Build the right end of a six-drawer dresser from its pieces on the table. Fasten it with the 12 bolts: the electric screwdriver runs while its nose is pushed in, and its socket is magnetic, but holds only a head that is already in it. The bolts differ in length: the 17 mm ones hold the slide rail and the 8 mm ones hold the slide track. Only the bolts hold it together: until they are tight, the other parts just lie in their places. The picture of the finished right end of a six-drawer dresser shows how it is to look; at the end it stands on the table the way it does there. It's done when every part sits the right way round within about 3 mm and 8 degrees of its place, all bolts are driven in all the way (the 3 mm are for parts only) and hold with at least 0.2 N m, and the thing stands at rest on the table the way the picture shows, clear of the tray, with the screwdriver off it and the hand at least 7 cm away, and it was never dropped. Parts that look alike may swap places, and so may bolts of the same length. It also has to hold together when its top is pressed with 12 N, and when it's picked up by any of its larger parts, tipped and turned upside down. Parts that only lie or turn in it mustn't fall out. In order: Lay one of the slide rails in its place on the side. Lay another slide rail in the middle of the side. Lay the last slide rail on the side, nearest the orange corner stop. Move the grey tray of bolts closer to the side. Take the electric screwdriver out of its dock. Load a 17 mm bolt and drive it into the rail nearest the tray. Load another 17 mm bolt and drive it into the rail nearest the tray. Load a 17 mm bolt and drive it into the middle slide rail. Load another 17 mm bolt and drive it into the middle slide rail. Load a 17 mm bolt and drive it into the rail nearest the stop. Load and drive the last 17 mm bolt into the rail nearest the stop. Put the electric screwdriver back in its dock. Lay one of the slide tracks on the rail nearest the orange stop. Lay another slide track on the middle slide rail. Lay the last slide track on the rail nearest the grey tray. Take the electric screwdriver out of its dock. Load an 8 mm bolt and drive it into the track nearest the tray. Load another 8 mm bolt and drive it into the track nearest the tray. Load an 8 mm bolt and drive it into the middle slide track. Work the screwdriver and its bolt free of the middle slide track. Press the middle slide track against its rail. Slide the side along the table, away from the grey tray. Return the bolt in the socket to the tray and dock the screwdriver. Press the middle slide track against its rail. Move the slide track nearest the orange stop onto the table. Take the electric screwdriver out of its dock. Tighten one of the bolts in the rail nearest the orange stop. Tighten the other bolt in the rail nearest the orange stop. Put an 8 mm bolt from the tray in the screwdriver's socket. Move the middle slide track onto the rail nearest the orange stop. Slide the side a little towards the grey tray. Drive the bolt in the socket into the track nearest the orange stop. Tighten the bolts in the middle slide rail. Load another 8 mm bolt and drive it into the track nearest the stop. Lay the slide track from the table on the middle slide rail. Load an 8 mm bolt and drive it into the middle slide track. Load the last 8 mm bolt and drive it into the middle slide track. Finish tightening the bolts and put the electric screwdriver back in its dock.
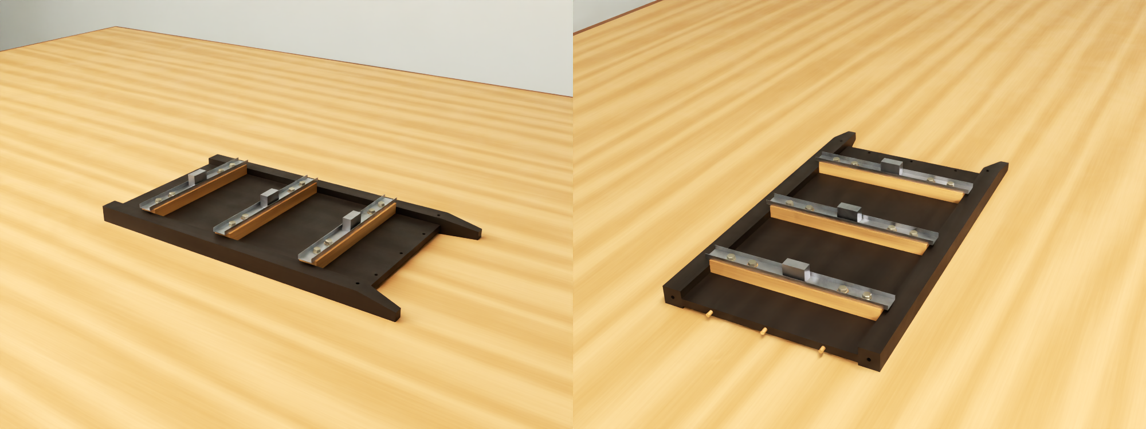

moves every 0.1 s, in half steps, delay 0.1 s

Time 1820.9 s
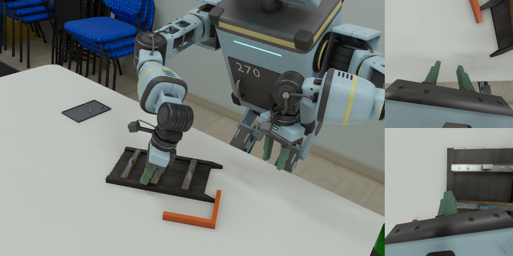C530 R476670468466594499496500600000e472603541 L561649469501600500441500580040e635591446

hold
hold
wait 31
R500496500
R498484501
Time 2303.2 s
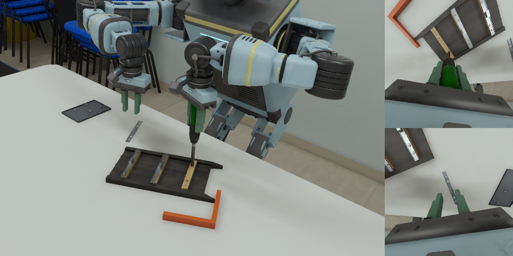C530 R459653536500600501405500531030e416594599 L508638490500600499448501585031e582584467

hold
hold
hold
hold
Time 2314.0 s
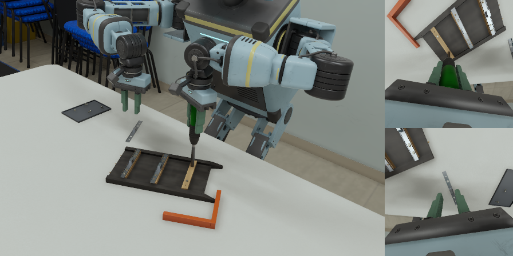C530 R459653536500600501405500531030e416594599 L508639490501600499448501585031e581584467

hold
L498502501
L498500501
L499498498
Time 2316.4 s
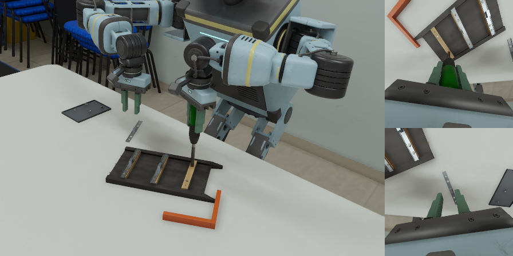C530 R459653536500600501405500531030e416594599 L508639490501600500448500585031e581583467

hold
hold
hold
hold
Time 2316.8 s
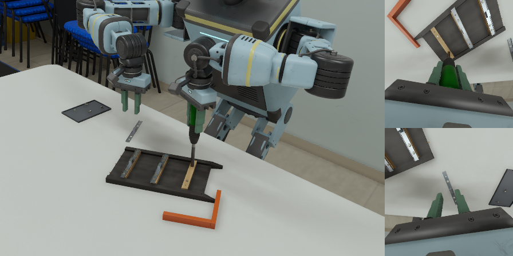C530 R459653536500600501405500531030e416594599 L508639490501600500448500585031e581583467

hold
hold
hold
hold
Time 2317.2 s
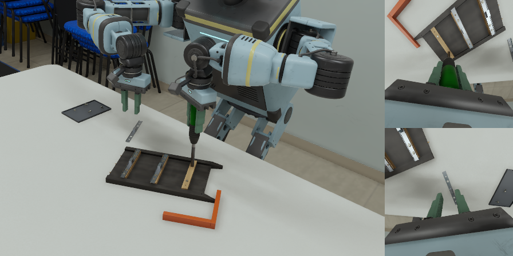C530 R459653536500600501405500531030e416594599 L508639490501600500448500585031e581583467

hold
hold
hold
hold
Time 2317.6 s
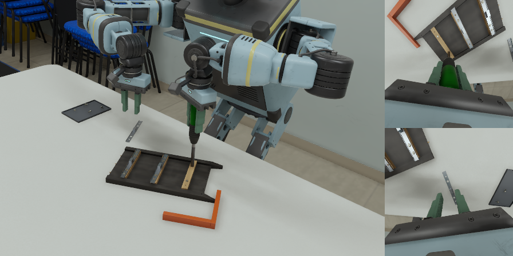C530 R459653536500600501405500531030e416594599 L508639490501600500448500585031e581583467

hold
hold
hold
hold
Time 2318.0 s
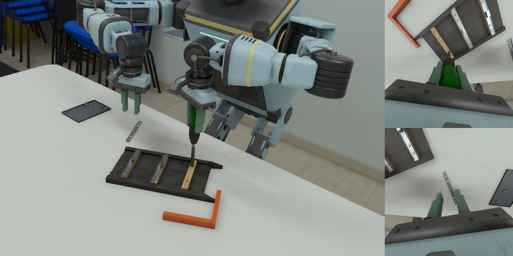C530 R459653536500600501405500531030e416594599 L508639490501600500448500585031e581583467

hold
hold
hold
hold
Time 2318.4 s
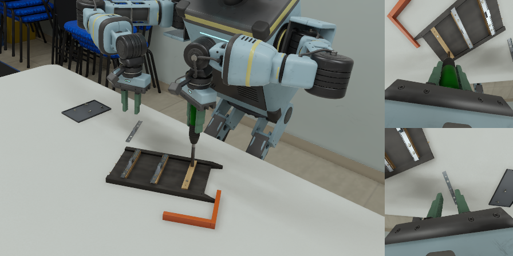C530 R459653536500600501405500531030e416594599 L508639490501600500448500585031e581583467

hold
hold
hold
hold
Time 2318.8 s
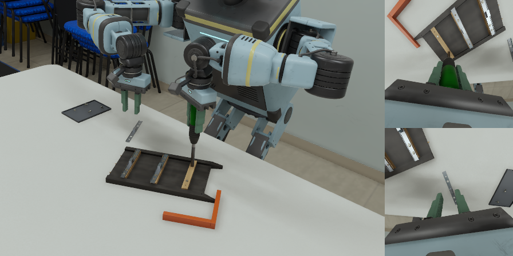C530 R459653536500600501405500531030e416594599 L508639490501600500448500585031e581583467

hold
hold
hold
hold
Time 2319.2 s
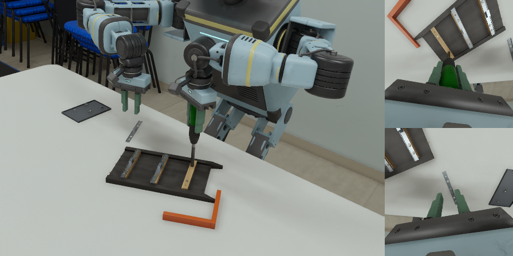C530 R459653536500600501405500531030e416594599 L508639490501600500448500585031e581583467

hold
hold
hold
hold
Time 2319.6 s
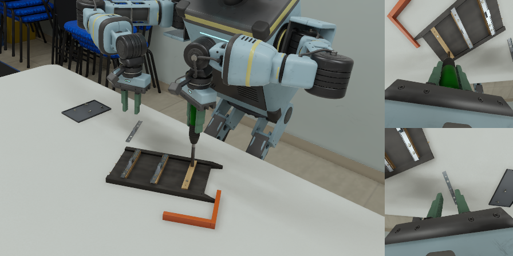C530 R459653536500600501405500531030e416594599 L508639490501600500448500585031e581583467

hold
hold
hold
hold
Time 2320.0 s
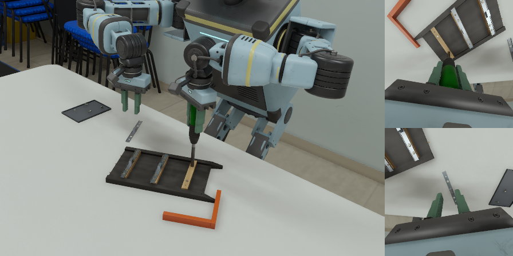C530 R459653536500600501405500531030e416594599 L508639490501600500448500585031e581583467

hold
hold
hold
hold
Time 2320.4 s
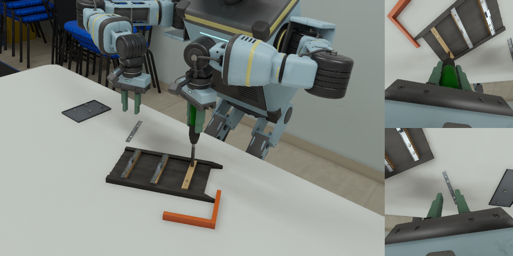C530 R459653536500600501405500531030e416594599 L508639490501600500448500585031e581583467

hold
hold
hold
hold
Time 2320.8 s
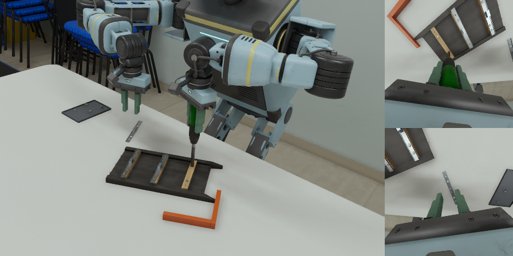C530 R459653536500600501405500531030e416594599 L508639490501600500448500585031e581583467

hold
hold
hold
hold
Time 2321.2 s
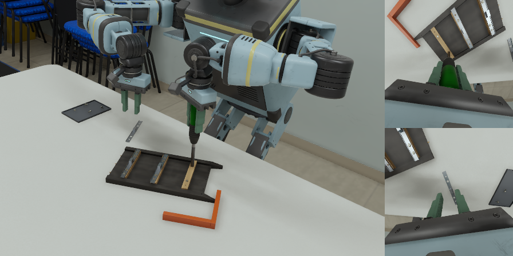C530 R459653536500600501405500531030e416594599 L508639490501600500448500585031e581583467

hold
hold
hold
hold
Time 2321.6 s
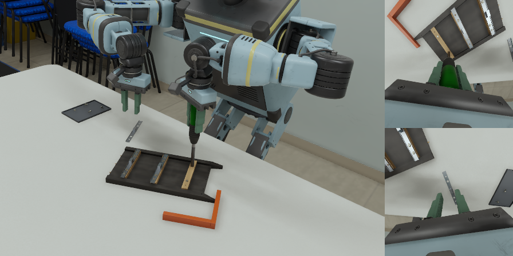C530 R459653536500600501405500531030e416594599 L508639490501600500448500585031e581583467

hold
hold
hold
hold
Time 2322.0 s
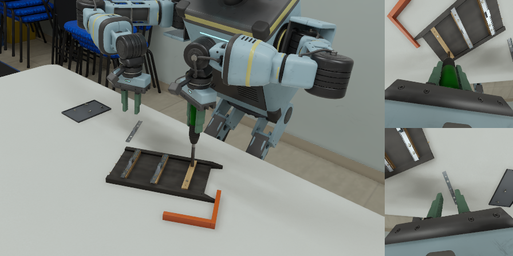C530 R459653536500600501405500531030e416594599 L508639490501600500448500585031e581583467

hold
hold
hold
hold
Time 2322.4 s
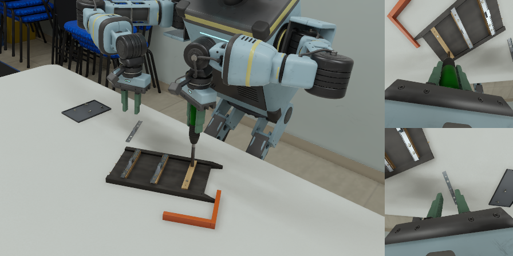C530 R459653536500600501405500531030e416594599 L508639490501600500448500585031e581583467

hold
hold
hold
hold
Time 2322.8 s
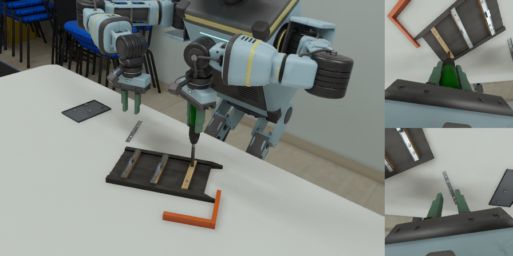C530 R459653536500600501405500531030e416594599 L508639490501600500448500585031e581583467

hold
hold
hold
hold
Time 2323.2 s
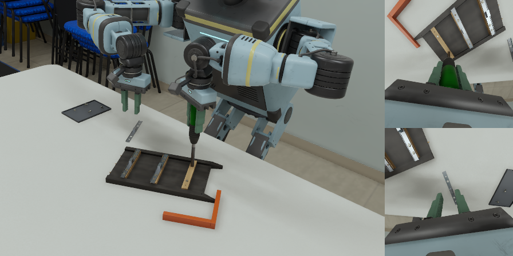C530 R459653536500600501405500531030e416594599 L508639490501600500448500585031e581583467

hold
hold
hold
hold
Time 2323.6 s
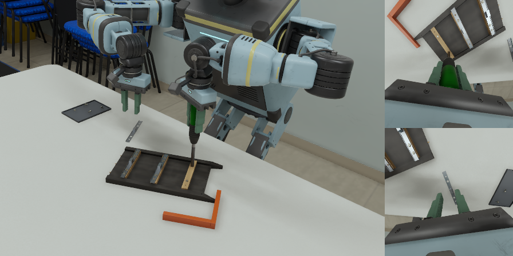C530 R459653536500600501405500531030e416594599 L508639490501600500448500585031e581583467

hold
hold
hold
L501498507494500502500
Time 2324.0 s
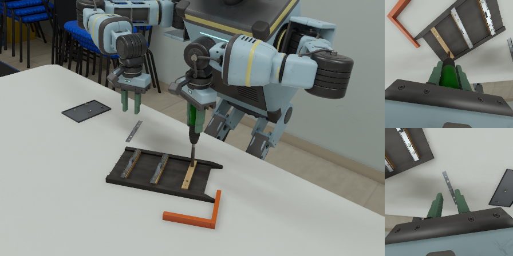C530 R459653536500600501405500531030e416594599 L508639490501600500448500585031e581583467

L502498516488500504500
L504500525479500506500
L505500532472500507500
L506502536469500506500
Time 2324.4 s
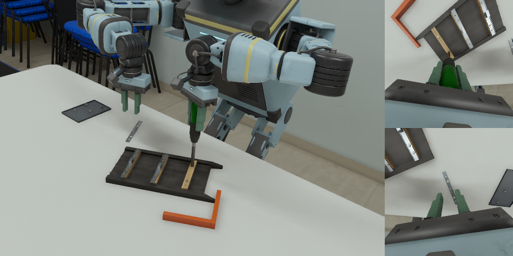C530 R459653536500600501405500531030e416594599 L509639493499600491448507585031e580582468

L504504538469500506500
L504506538469500506500e456478515
L504508535471500508500
L505508526475502507500
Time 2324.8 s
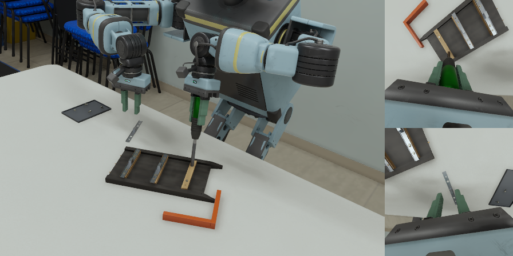C530 R459653535500600501405500531030e416594599 L510640501495594467447525581031e572577470

L504502518484502505500
L502498509490500503500
L501494504
L501488502502500499500
